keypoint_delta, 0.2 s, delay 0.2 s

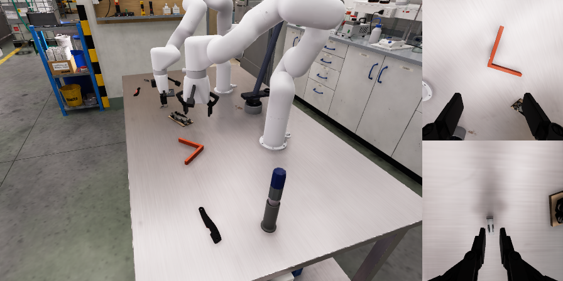R -276 590 1300, 1 100 -3, 35 -4 -94, 23. L -54 454 879, 0 100 0, -98 0 21, 89. Camera 645, 0 56 83, 100 0 0

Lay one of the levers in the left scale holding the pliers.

R501512498495498506500500508
